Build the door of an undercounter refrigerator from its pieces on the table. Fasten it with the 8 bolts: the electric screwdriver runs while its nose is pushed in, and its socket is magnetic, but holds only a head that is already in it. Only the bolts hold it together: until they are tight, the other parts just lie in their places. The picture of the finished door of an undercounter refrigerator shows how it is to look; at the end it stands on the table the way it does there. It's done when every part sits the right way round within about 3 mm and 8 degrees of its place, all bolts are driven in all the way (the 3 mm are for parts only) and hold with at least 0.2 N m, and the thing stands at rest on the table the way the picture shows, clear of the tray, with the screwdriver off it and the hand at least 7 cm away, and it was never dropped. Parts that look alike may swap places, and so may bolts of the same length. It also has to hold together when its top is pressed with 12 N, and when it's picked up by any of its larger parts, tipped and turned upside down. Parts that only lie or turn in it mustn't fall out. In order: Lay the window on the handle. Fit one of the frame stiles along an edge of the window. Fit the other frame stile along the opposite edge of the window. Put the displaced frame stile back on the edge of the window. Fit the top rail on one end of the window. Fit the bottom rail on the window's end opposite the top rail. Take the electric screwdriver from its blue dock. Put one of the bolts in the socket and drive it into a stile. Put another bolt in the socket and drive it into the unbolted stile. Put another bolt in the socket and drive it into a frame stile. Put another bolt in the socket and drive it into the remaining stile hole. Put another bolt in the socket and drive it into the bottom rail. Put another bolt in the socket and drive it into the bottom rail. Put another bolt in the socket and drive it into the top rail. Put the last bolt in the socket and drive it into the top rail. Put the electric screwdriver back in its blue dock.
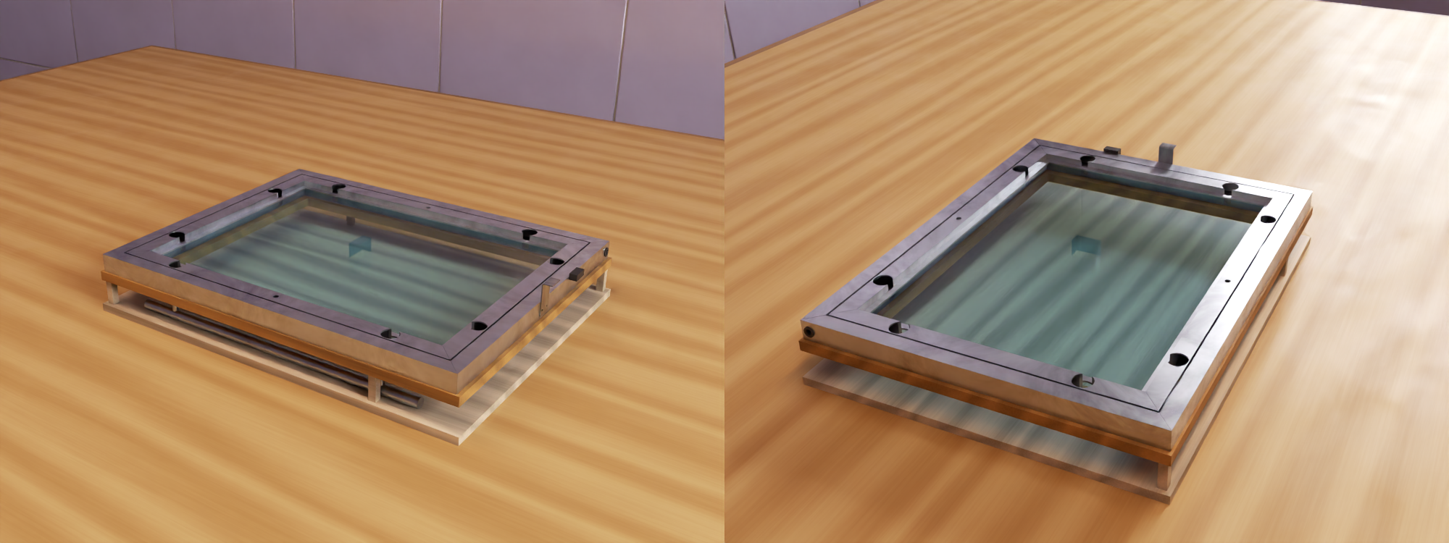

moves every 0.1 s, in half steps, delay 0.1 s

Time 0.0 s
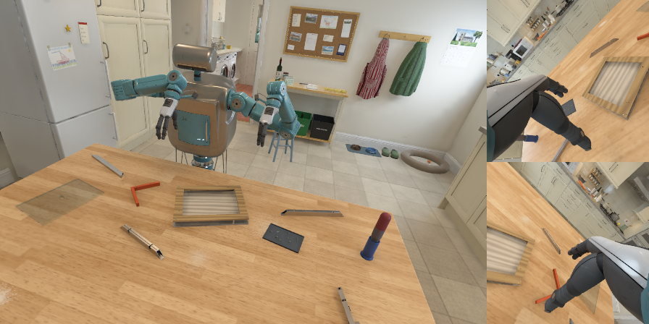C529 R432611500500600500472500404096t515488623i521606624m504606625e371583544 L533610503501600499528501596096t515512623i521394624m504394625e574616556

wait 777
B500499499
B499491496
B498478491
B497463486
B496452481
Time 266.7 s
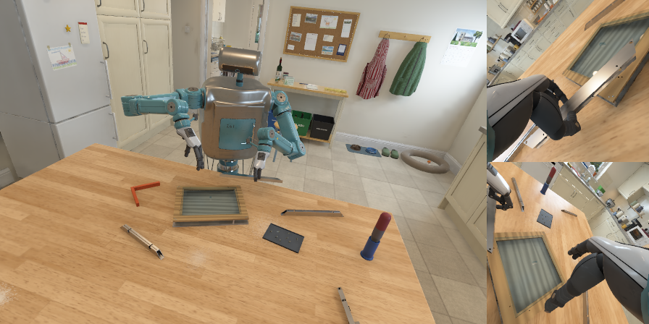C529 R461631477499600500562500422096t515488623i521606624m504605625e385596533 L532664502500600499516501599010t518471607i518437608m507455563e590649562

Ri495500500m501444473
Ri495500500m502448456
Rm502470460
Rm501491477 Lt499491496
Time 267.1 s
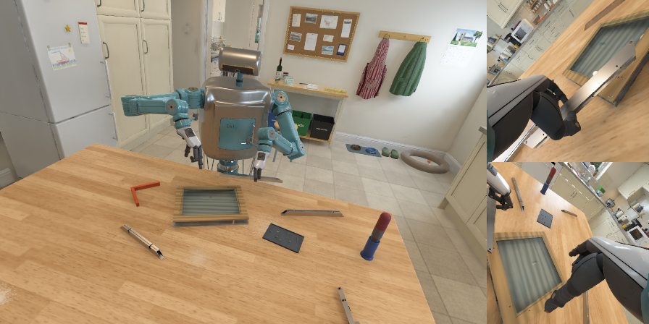C529 R461631477499600500562500422072t515488623i516605624m506545586e385596533 L532664502500600499516501599010t518471607i518437608m507455563e590649562

Rm500497491
Rm500500494
hold
hold
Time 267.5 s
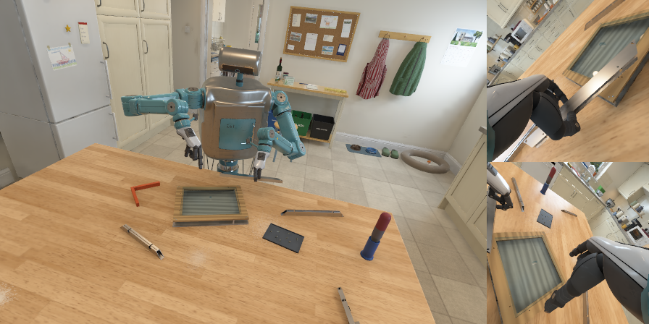C529 R461631477499600500562500422072t515488623i515605624m506544575e385596533 L532664502500600499516501599010t518471607i518437608m507455563e590649562

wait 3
Rt500502501i500492502
R504498501502502498500t500507502i500487502 L498496500501498504500
R509496502505504495500t500512501i500484497 L498492498502498508500
R515494503510506490500t500512501i500488494 L496488499503496516500
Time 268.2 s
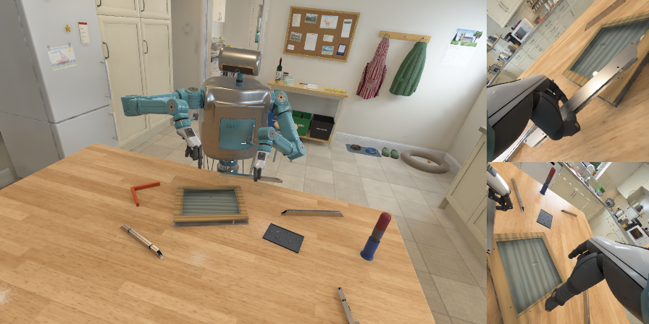C529 R462630478501600501561500421060t515493624i515592625m506544574e385596532 L532664502498600500515501599010t518471607i518437608m507455563e590649562

R519492502515508485500t500510500i500490487 L493484497504494522500
R524490505521512481500i501489485 L489478498506492527500
R528488506522514479500t500502498i501490489 L487474497507490533500t500490496
R530486508524516477500t500505493i500496494 L487472497507490535500
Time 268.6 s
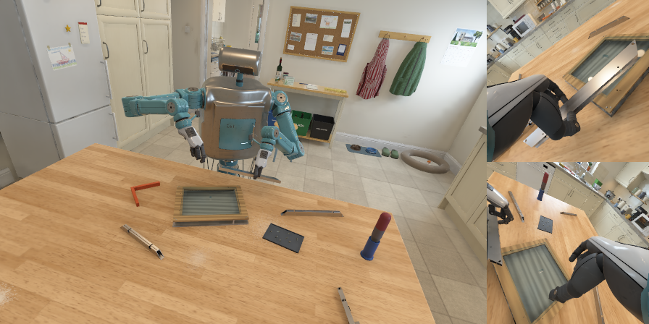C529 R468628479514598514555504417042t515504625i516577609m506544574e386597530 L529659502478598503509499600010t518471607i518437608m507455563e589651563

R528488508524516477500t500510486i500497498 L489474496507490535500
R531488510524514477500t500511483 L489474494505490536500
R532490508524514477500t501510487i500499500 L487476495505490536500
R532490508524516477500t500501502i501496500m500500499 L487476495507490533500
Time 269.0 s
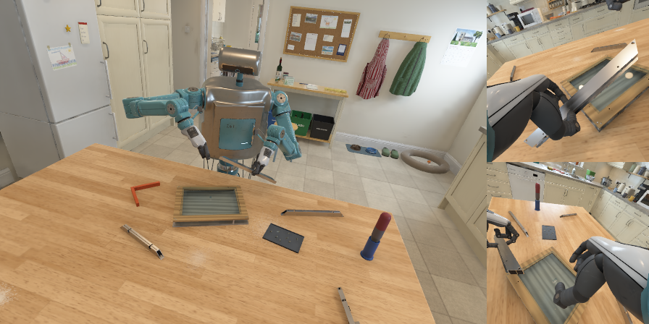C529 R475625481533590528547510412028t516516608i516575607m506544574e388598529 L525653501453588505503496600010t518471607i518437608m507455563e586654566

R530490508524516477500t500505503i501492498m500500497 L487476497507490533500
R531490510524514477500t500508500i502490497 L487474497507490535500
R533490510524514477500t500509496m500500497 L485476499507490535500e497510513
R531492512524516477500t500504497i500498500m500500497 L485476499505490536500e509504512
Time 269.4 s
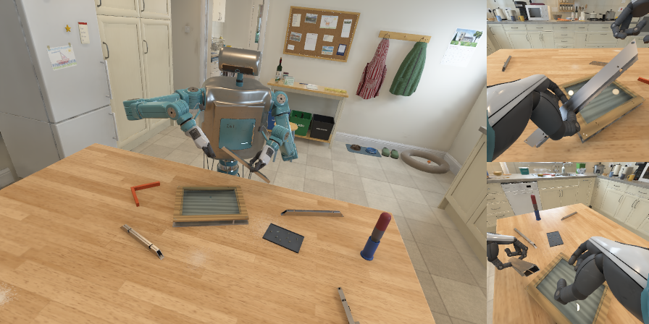C529 R482622484551577538539519410016t516523610i518565605m506544571e389599528 L521647500432574505497490599010t518471607i518437608m507455563e584657568

R529490512524516477500t500496497i498509503m500500502 L487476499505490536500
R529490512524516477500m500499504 L485476499507490535500e499508515
R531492510524514477500m500500504 L483476497507490535500e503506514
R531492512524514477500 L485478497507492533500
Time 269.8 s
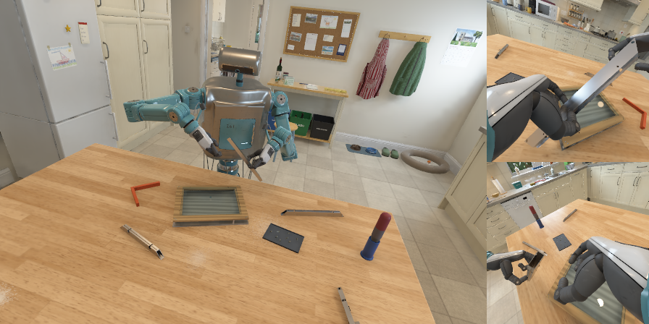C529 R489620486567560544533529410023t516520607i516574608m506543574e389601528 L517641499416554502493484599010t518471607i518437608m507455563e585658571

R531492512524516477500 L487478497507490535500e495510517
R531490512524516477500 L485476499505490536500e500508518
R531492512524514477500 L485476499505490536500
R529494512522512479500 L484478499507490535500e488512519
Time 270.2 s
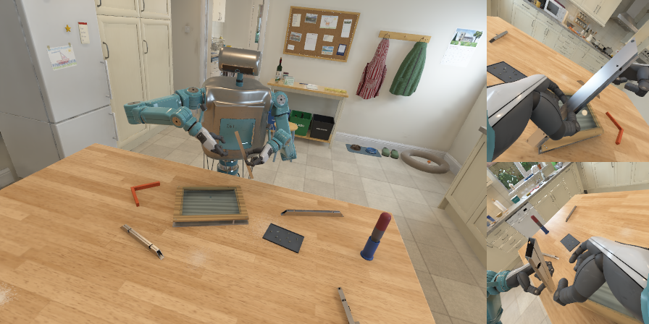C529 R497617489581539544529539413024t516520607i516574608m506544574e389603528 L513635499405530498491478597010t518471607i518437608m507455563e583660575

R524496509519512482500 L481478498507490535500e493510518
R518496507514510487500 L483478497507490533500e497508517
R511496506509506492500 L482478500507490535500e493508516
R507498503 L482476500505490536500e491510516
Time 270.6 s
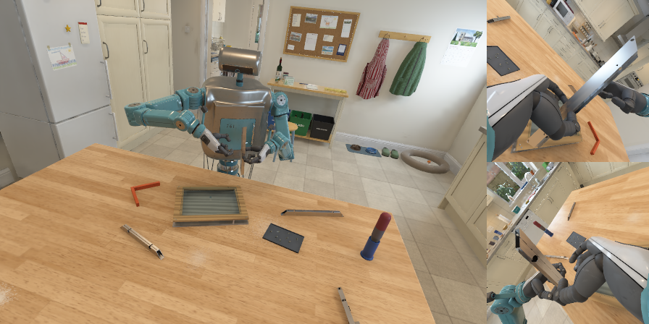C529 R501616490587526542527546415025t516520607i516574608m506544574e390605528 L509629498400506492491470595010t518471607i518437608m507455563e582662579

R502500500502500498500 L482478500505490536500i502512494e487510515
L483480497506492531500e488508513
L485482499505492525500e492504510
L490488500504494520500
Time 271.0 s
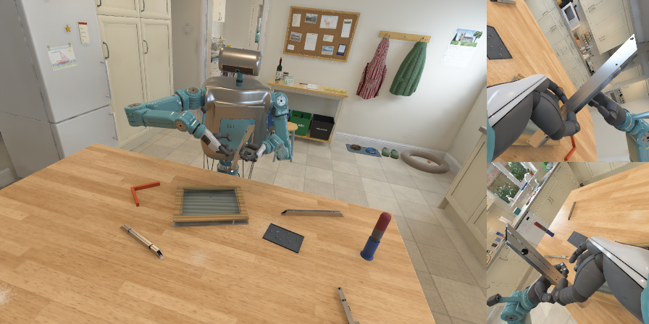C529 R501616490587525542528546416025t516520607i516574608m506544574e390605528 L506624497402484485492464593010t518471607i518437608m507455563e580664581

L492492500503496514500t501490495e497502505
L496496499
hold
hold
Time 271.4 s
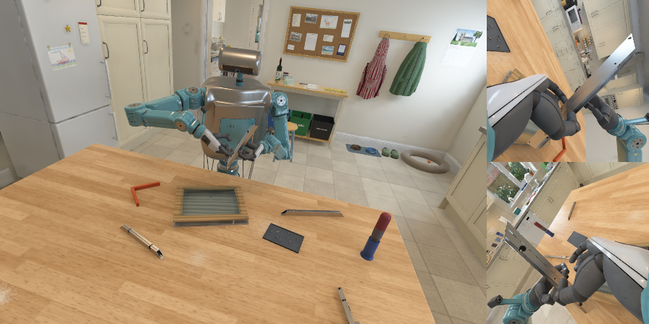C529 R501616490587525542528546416025t516520607i516574608m506544574e390605528 L505622497404478483493463592010t518471607i518437608m507455563e579664582

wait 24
Lt500490496
hold
hold
hold
hold
hold
hold
hold
hold
hold
hold
hold
hold
hold
hold
hold
hold
hold
hold
hold
hold
hold
hold
hold
Lt499490495
R502500502
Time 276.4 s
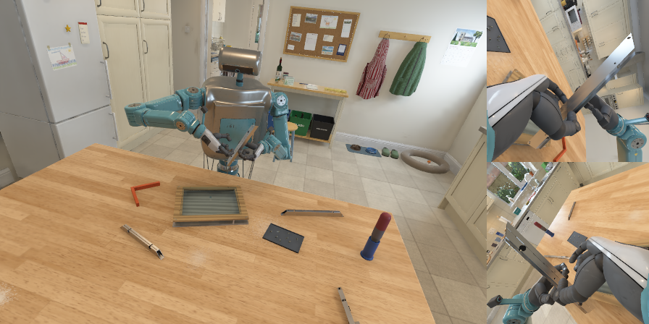C529 R501616490587525542528546416025t516520607i516574608m506544574e390605528 L505622497404478483492463592010t518471607i518437608m507455563e579664582

R507500503
R513502505502500500500
R522504510504500497500
R529506512505500497500
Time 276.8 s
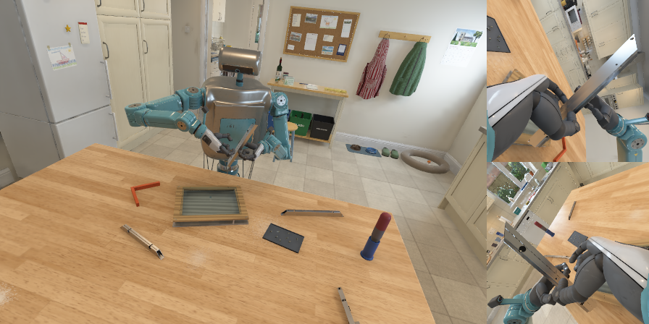C529 R503616491587524542528547416025t516520607i516574608m506544574e391605526 L505622497404478483492463592010t517471607i518437608m507455563e579664582

R533506514505498497500e517502482
R534506515505498497500
R527504513
R518504509
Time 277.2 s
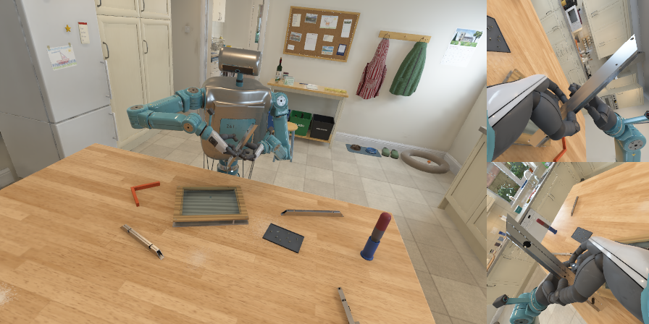C529 R510617494587521544530549418025t516520607i516574608m506544574e395606523 L505622497404478483492463592010t517471607i518437608m507455563e579664582

R509504504
R505504503
hold
hold
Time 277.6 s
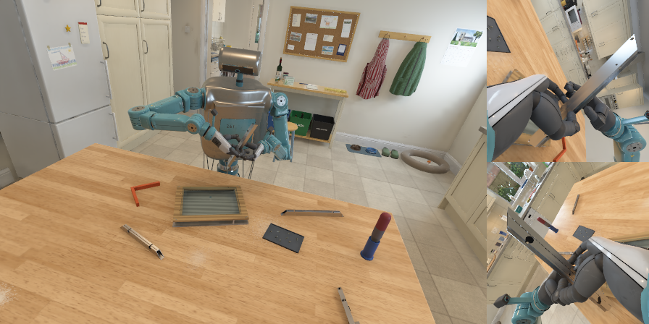C529 R512618495587521544530549418025t516520607i516574608m506544574e395606522 L505622497404478483492463592010t517471607i518437608m507455563e579664582

Ri500499500
Rt501504500i501495500
hold
Ri501495500
Rt500503500i500495500
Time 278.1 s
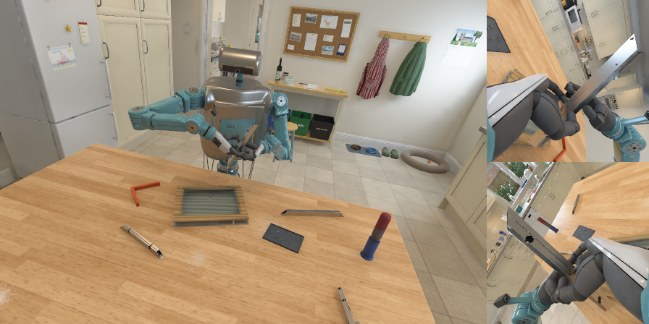C529 R512618495587521544530549418019t517523607i517569608m506544574e395606522 L505622497404478483492463592010t517471607i518437608m507455563e579664582

Rt499498500i500495500
Rt500498500i501495500
Ri501495500
Rt500499500i500495500 Lt501491495
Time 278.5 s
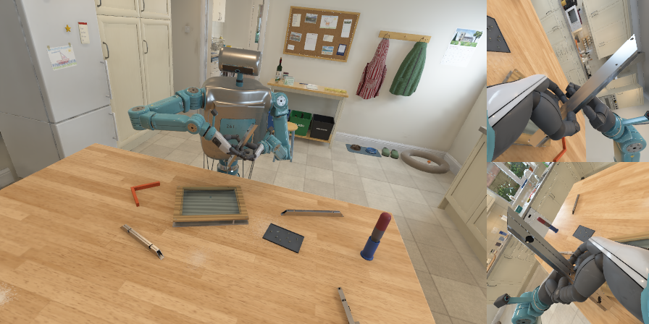C529 R512618495587521544530549418017t517521607i518564608m506544574e395606522 L505622497404478483493463592010t517471607i518437608m507455563e579664582

Ri500497500
Rt500504499i500497498m500500499
Rt500508498i501494496m500500497 L500500500
Rt501511497i502491495
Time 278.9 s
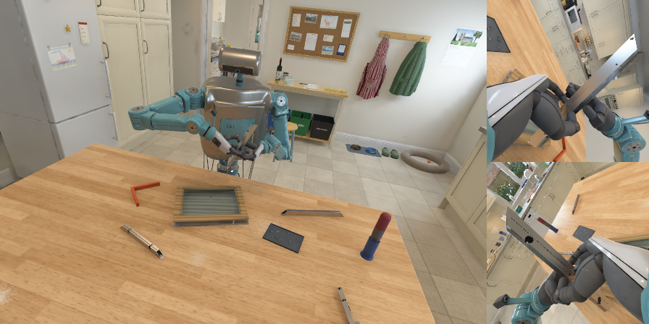C529 R512618495587521544530549418014t517524606i518564608m506544572e395606522 L505622497404478483492463593010t518471607i518437608m507455563e579664582

Rm500500497 Lt500491496
Ri502488494m500500497
Ri502490496m500500497
Ri502489495m500500497
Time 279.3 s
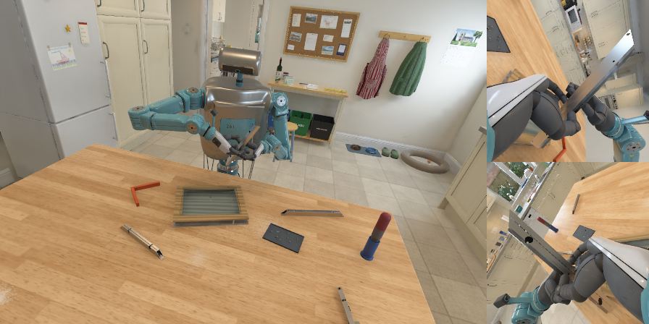C529 R512618495587521544530549418012t517527606i518564609m506544569e395606522 L505622497404478483493463592010t518471607i518437608m507455563e579664582

Rt501506498i502488494m500500497
Rt500507497m500500497
Ri502487493m500500497
Rm500500497
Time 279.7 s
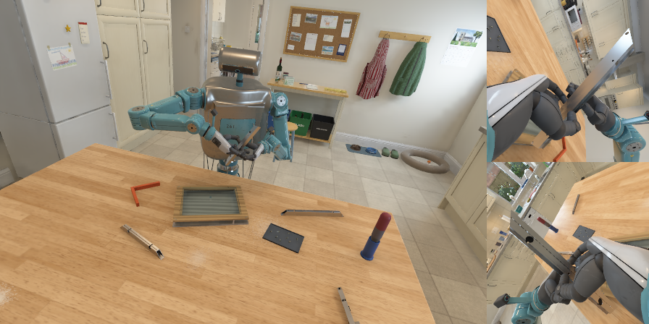C529 R512618495587521544530549418011t517528606i517564609m506544565e395606522 L505622497404478483493463592010t518471607i518437608m507455563e579664582

Rm500501498
Rm500501498
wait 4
Lt500493497i502509495
Lt500498499i501503499
Lt500501500i500499500
Lt500502500
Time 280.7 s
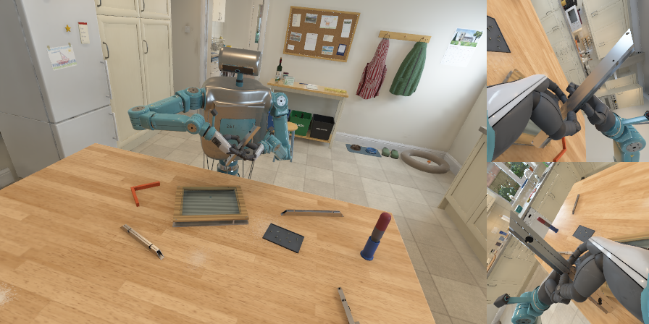C529 R512618495587521544530549418012t517528606i518564609m506545563e395606522 L505622497404478483493463592010t519471607i518437609m507455563e579664582

Lt499503501i499498500
Lt499503500i499497499
Lt499506500i499492499m500501502
Lt498511501i498488499m500501506
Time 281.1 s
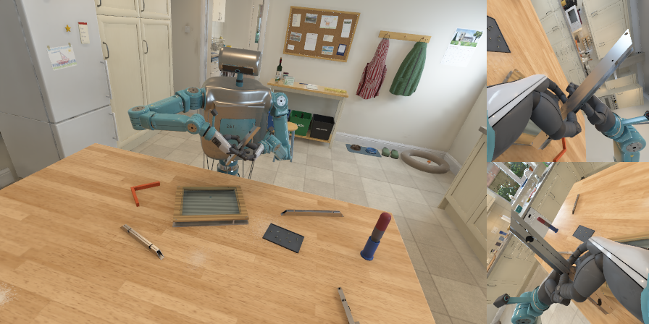C529 R512618495587521544530549418012t518528607i518564609m506545563e395606522 L505622497404478483493463592017t518476606i517431608m507456563e579664582

Lt498512501i499490500m500501508
Lt497511501i499495500m500501507
Lt499503499i500499500m500500506
Rt500507496 Lt500498499
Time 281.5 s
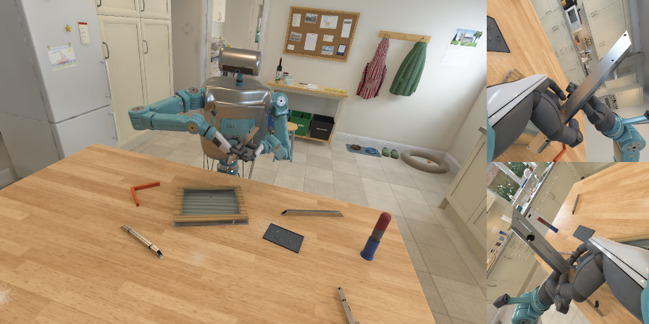C529 R512618495587521544530549418011t518528607i518562608m506545563e396606522 L505622497404478483493463592031t515486607i516424608m507457572e579664582

hold
hold
hold
L504500499m500500501
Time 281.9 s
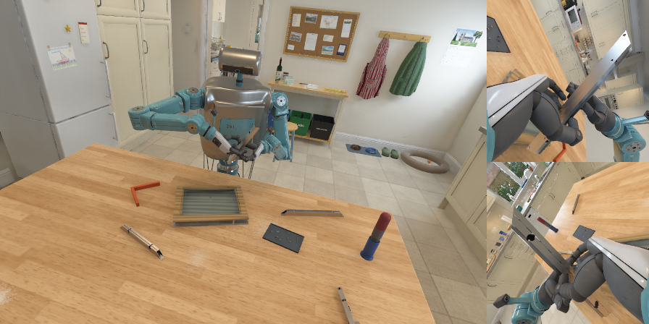C529 R512618495587521544530549418011t518528607i518562608m506545563e395606522 L505622497404478483492463592028t516483607i516424608m507456574e579664582

L510502500
L523506503
L534508505
L542510508
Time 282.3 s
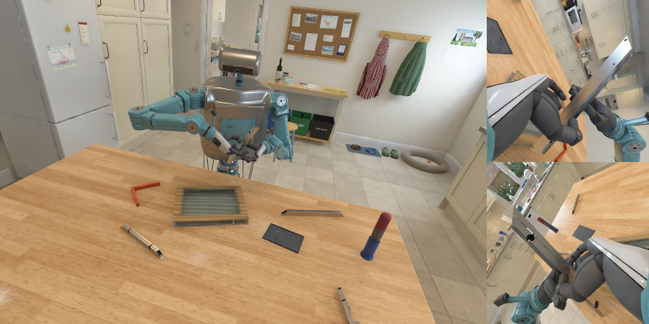C529 R512618495587521544530549418011t518528607i518562608m506545563e395606522 L509623498404478483492463593028t516483607i516424608m507456574e583664583

L542512508
L536510507
L524506505
L511502502
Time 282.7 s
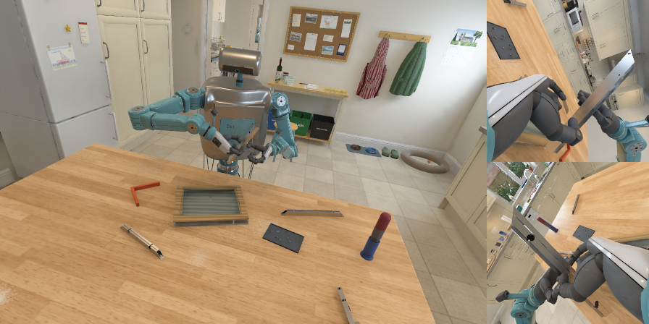C529 R512618495587521544530549418011t518528607i518562608m506545563e395606522 L516625499404478483492463592028t516483607i516424608m507456574e590662587

hold
Ri501489495
L500500500
hold
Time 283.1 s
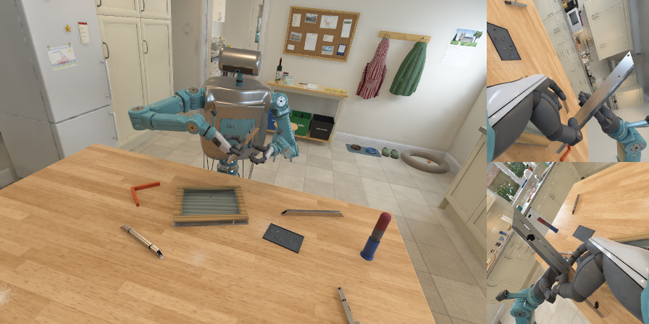C529 R512618495587521544530549418010t518528607i518563609m506545563e395606522 L517625499404478483493463592028t516483607i516424608m507456574e591662587

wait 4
Rt499507495
hold
Ri502489494
hold
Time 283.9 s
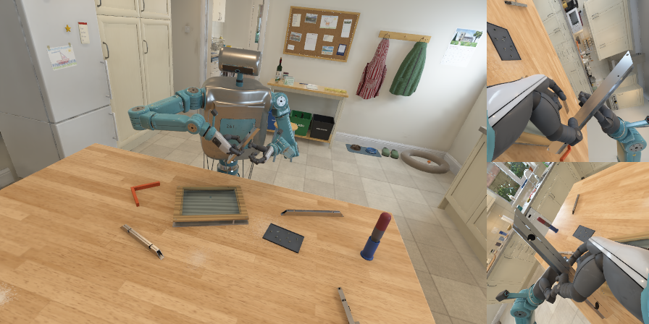C529 R512618495587521544530549418010t518528607i518563609m506545563e395606522 L517625499404478483493463592028t516483607i516424608m507456574e591662587

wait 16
Rt498506495
hold
hold
hold
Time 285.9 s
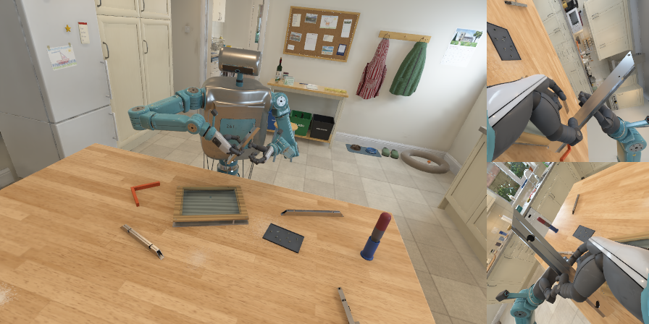C529 R512618495587521544530549418010t517528607i518563609m506545563e395606522 L517625499404478483493463592028t516483607i516424608m507456574e591662587

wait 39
Ri502489495
hold
hold
Ri502489494
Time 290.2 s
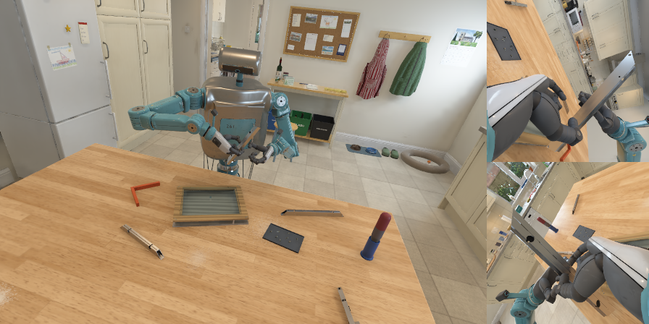C529 R512618495587521544530549418010t517529607i518563609m506545563e395606522 L517625499404478483493463592028t516483607i516424608m507456574e591662587

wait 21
R500500498 L502500502
R496504493498500502500 L508500500499502496500
R493510487496498509500 L515500501498504490500
R489516478491496516500 L527500501496504482500
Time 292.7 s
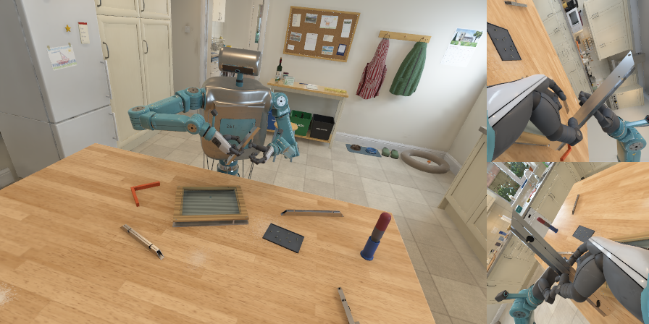C529 R511618494587522544529549418010t517529607i518563609m506545563e396606522 L518625499403480484493463593028t516483607i516424608m507456574e593661587

R487522468486494521500 L535500503495506476500
R483528459483494526500 L544498505492510471500
R480534455481492528500 L548498504491510467500
R480536455482492530500 L550498504493510465500
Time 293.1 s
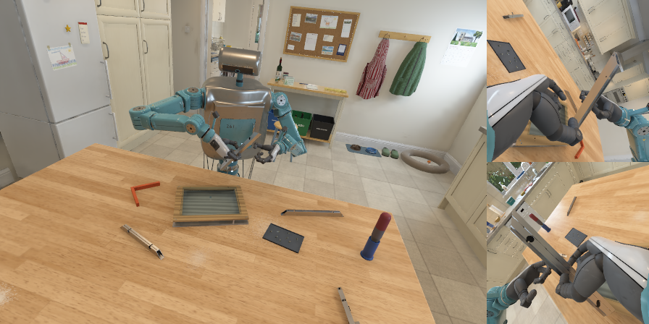C529 R508624487580540545525545414010t517529607i518563609m506545563e399605519 L526626500401497490491469595028t516483607i516424608m507456574e606653585

R480536455482492530500 L548498506493512465500
R480536455480494531500 L550498506493512465500
R480536455480494531500 L550498504493510465500
R479536455480492531500 L550498506493510465500
